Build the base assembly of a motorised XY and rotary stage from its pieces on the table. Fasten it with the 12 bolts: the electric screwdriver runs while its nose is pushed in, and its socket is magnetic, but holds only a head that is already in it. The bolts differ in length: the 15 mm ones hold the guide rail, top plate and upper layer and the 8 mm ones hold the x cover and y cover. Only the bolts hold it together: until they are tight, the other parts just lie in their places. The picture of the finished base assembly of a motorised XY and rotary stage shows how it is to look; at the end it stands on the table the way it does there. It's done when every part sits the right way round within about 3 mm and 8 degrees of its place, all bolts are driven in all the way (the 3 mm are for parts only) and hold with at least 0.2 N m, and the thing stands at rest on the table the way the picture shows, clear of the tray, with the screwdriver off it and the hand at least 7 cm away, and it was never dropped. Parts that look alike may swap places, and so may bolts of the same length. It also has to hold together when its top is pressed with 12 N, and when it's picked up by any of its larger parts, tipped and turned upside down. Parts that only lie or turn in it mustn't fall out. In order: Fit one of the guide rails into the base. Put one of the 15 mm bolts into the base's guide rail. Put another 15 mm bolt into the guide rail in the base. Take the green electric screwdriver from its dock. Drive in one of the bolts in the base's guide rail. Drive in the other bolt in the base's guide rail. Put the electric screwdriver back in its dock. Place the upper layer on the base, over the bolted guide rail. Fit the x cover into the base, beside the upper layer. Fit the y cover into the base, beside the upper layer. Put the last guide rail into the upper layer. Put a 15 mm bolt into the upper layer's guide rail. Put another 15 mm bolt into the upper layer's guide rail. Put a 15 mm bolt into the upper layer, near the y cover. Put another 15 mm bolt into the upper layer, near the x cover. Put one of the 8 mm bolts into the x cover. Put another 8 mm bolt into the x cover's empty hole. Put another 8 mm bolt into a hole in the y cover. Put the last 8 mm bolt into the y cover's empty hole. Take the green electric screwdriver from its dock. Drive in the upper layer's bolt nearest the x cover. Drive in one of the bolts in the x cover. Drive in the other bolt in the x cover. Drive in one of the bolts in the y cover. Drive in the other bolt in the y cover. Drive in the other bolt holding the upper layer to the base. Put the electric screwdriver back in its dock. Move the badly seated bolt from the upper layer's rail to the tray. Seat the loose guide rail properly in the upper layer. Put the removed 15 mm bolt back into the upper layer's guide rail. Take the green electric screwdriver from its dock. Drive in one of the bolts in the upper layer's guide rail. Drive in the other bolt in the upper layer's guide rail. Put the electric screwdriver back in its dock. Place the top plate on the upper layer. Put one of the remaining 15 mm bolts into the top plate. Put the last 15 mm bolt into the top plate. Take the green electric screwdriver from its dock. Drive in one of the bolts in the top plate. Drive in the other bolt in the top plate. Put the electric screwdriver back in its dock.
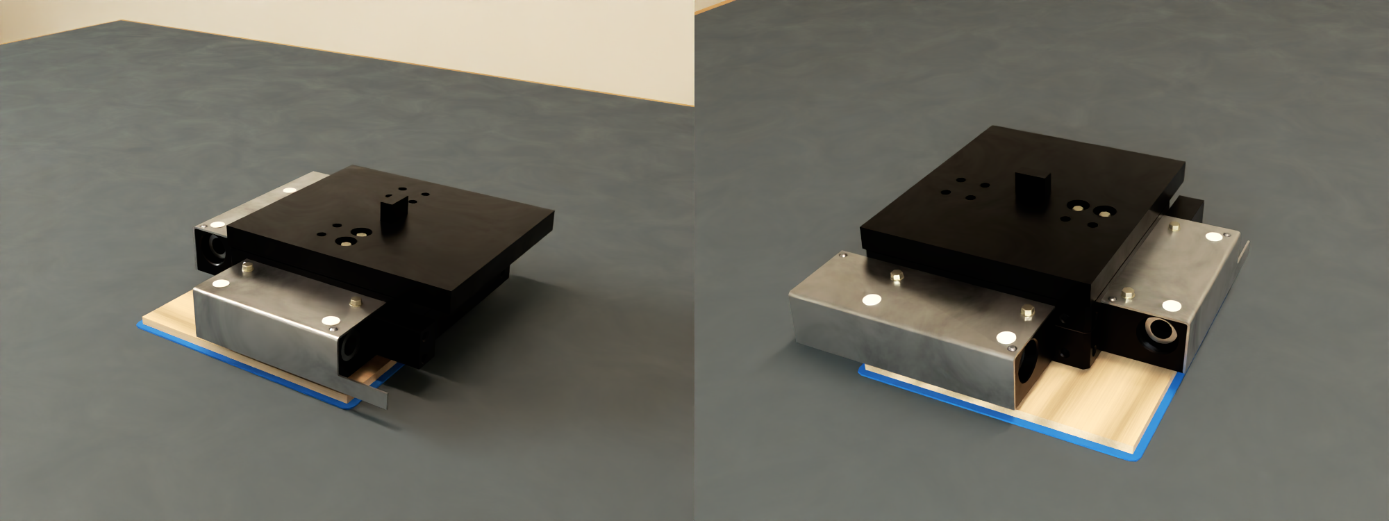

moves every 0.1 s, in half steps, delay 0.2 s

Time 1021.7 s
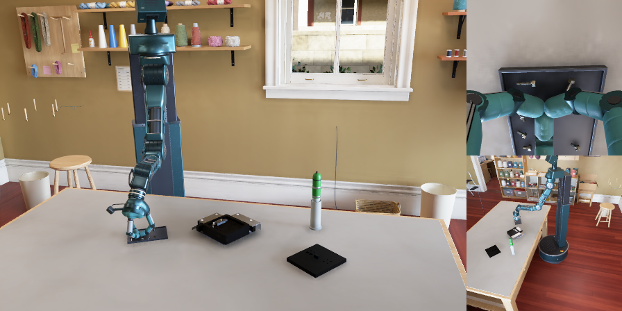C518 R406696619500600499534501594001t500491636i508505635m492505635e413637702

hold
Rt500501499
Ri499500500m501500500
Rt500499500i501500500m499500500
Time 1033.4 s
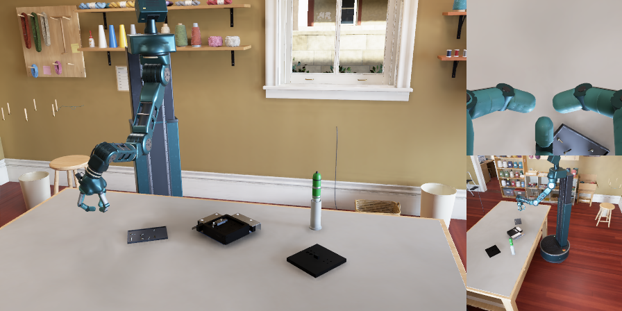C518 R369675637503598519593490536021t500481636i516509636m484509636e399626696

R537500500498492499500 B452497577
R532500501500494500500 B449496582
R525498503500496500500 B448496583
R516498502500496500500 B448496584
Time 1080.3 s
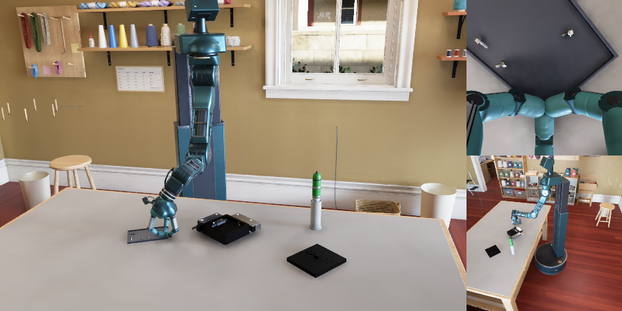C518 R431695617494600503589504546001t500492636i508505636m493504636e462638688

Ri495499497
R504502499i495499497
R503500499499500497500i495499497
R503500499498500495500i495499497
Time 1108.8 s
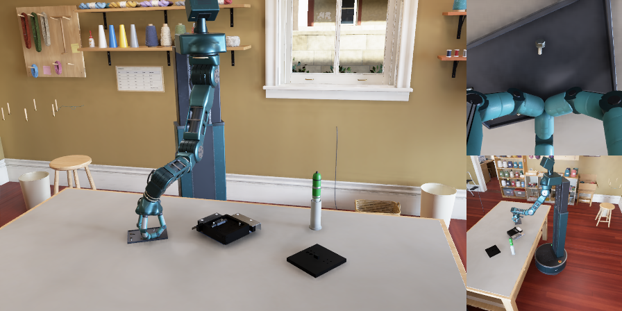C518 R417696614495597476576488437002t500490637i509505636m493504636e453631680

hold
hold
Ri496497497
R500502500i496497497
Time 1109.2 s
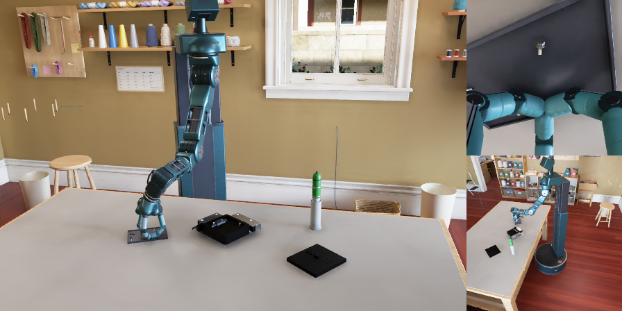C518 R417696615495597476576488437000t500492637i508504636m493504635e454631680

R502498501i496497497
R502494501i496497497
R500490500i496497497
R500490500i496497497
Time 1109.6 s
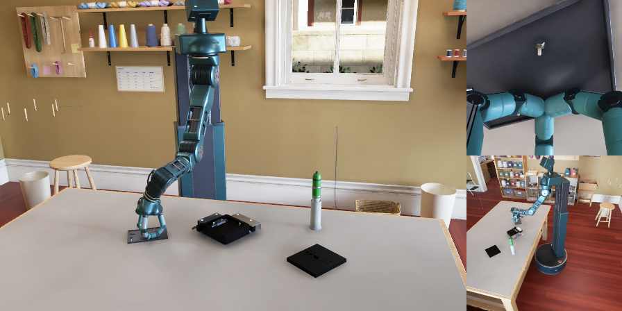C518 R417696615496597476576488437000t500492637i508504636m493504635e454632680

Ri496497497
R500498500t500504497i496497497
Ri496497497
Ri496497497
Ri496497497
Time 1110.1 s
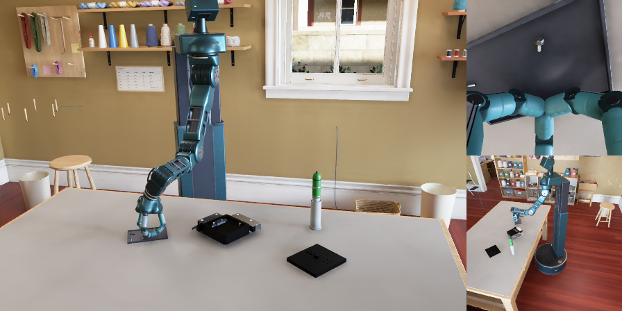C518 R417694615495597476576488437000t500492637i508504636m493504635e454632680

Ri496497497
Ri496497497
R502494501502496501500i496497497
R504484501502492501500i496497497
R508484501504482501500i496497497
R510490501508474503500i496497497
R512496502509468505500i496496497
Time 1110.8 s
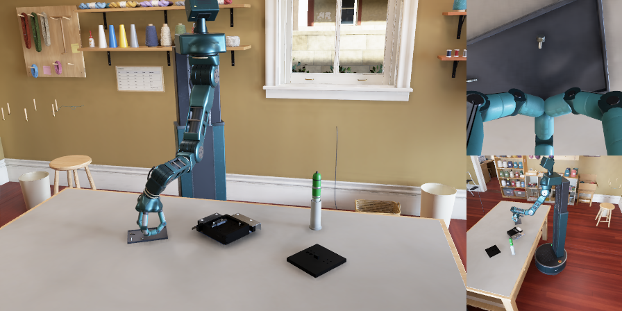C518 R417692615496597477579489439000t500492637i508504636m493504635e454632680

R514498503509464505500i496496497
R514500503509464505500i496496497
R514498503509464503500i496496496
R514498503509464503500i496496496
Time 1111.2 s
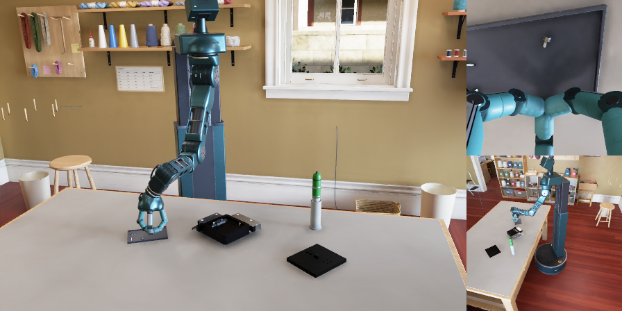C518 R420691615498598482591495459000t500492637i508504637m493504636e456633682

R515496501509464503500i496496496
R514498503509464505500i496496496m502498499
R514498503509464505500i496496496
R514498503509464505500i496496496
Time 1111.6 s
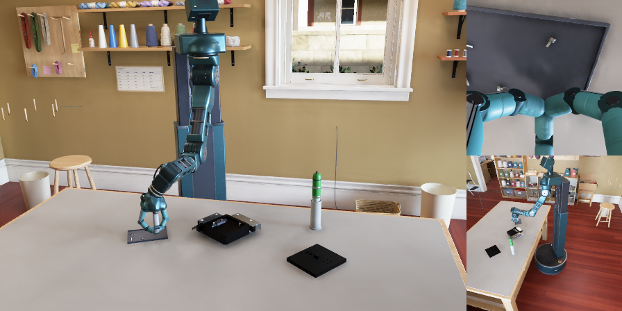C518 R423691616499599489599499483000t500492637i508504637m493504636e457634683

R515498501509464503500i496496497
R514500503509464503500i496496497
R514500503509464503500i496496497
R514498503509464503500i496496496
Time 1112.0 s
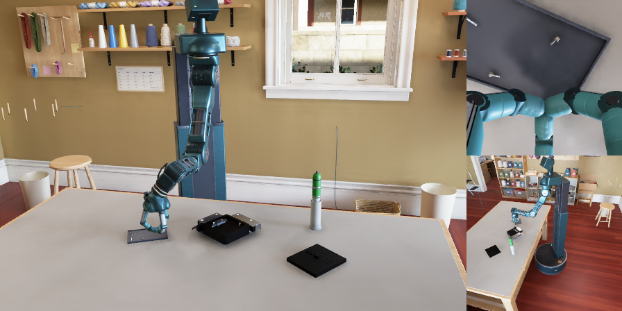C518 R426691617498600495600502509000t500492637i508504636m493504636e459636685

R515496501509464503500i496496496
R515500501507466504500i496496496
R512506502505472504500i496496496
R511514499504482501500i496496496
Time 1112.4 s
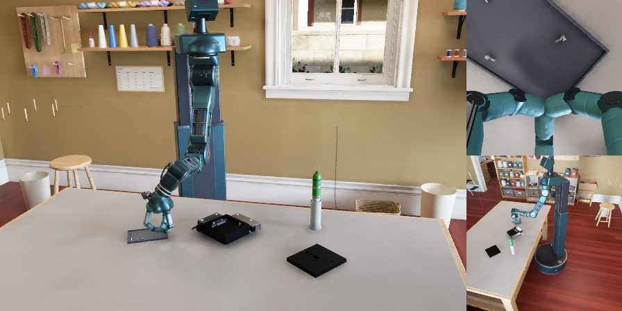C518 R428690617496600502594503534000t500492637i508504637m493504636e461637687

R510522497502490501500i496496496
R508524496502496501500i496496496
R505516498i496496496
R506506496i496496496
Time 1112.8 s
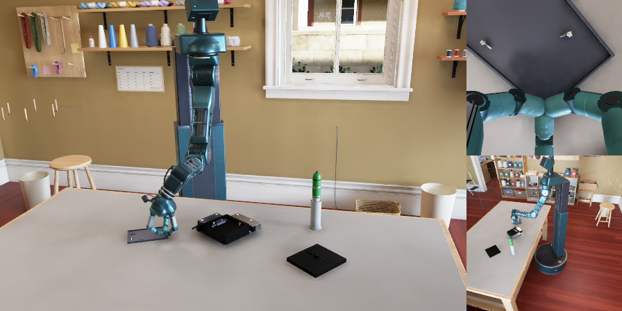C518 R431694617494600503589504546000t500492637i508504637m493504636e462637688

R508502496i496496496
R508502496i496496497
Ri496496497
R503500497499500497500i496496497
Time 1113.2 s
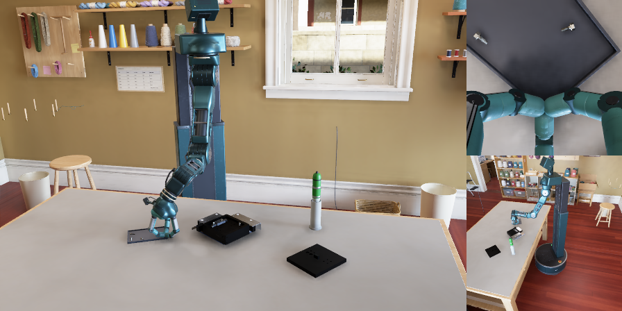C518 R432695616494600504589504546000t500492637i508504636m493504636e462637687

R503500497498500495500i496496496
R503500497498500495500i496496496
R503502499498500495500i496496496m503498498
R504502499498500495500i496496497
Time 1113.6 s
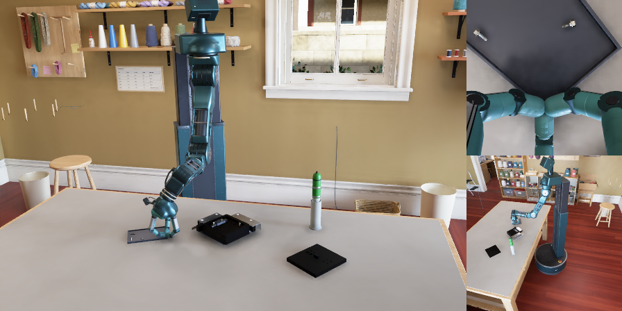C518 R432695616496600503589503545001t500492637i508504637m492504637e462637687

R504502499498500495500i496497497
R503500499497500497500i496497497
R503500499497500497500i497497497m504497497
Ri497497498
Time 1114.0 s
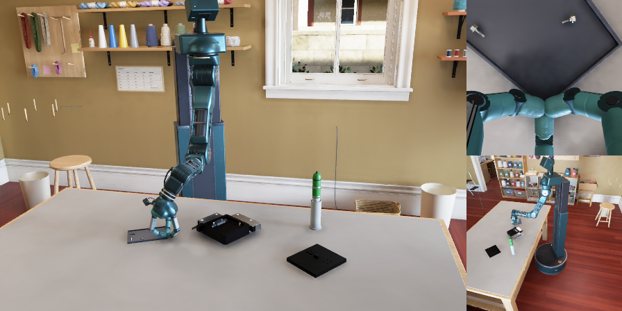C518 R433695616499600501589500545000t500492636i507504636m492505637e462637688

Ri497497497
Rt500503498i497497497m504497496
Ri497497497m504497496
Ri497497498m504497496
Ri497497498m504497496
Ri497497498m504497496
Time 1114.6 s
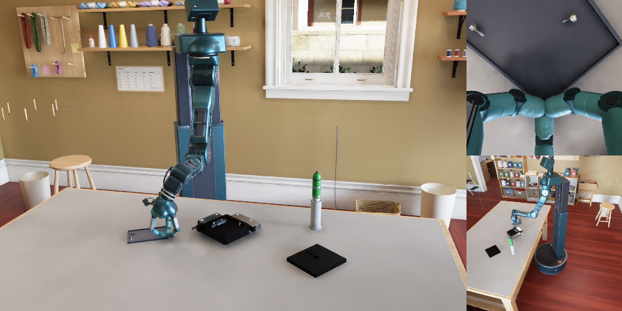C518 R433695616500600500589500545000t500492636i507504636m492505637e461638689

Ri497497498
Rt500502499i498498499m503498497
Rt500501499i499498499
Rt500501500m502498497
Ri499499500m502499498
Rt500501500i500499500m501499499
Rt500499500m499500500
Ri501501500m499501500
Rt500498500i502501500m498501500
Rt500497500i503502500m497502500
